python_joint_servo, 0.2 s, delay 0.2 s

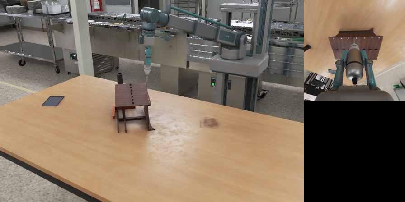R joints 9 107 224 224 -5 -106 40, 910 -150 330, 1 -8 -100, 77 64 -5, 34. Torso joints 555. Base. Camera 2148 689 763, -76 -51 -40, -54 84 -3
arm.servo_j([0.152, 1.875, 0.224, 0.224, -0.079, -1.854, 0.701])
arm.gripper.move(0.034)
torso.move(0.555)
base.move(0.000, 0.000, 0.000)

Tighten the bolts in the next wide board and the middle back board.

arm.servo_j([0.181, 1.875, 0.235, 0.235, 0.014, -1.882, 0.699])
arm.gripper.move(0.000)
